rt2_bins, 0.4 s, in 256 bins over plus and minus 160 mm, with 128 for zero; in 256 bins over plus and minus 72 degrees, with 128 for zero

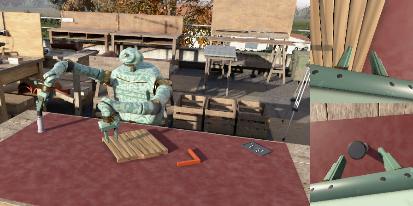R 664 -357 171, 16 -34 -93, -91 -42 0, 80. L 643 171 77, -12 8 -99, 82 -55 -14, 43. Base. Camera 1847 1083 826, -83 -45 -33, -48 88 3

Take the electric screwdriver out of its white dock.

0 133 116 111 128 128 128 70 128 128 128 128 128 128 156 128 128 128
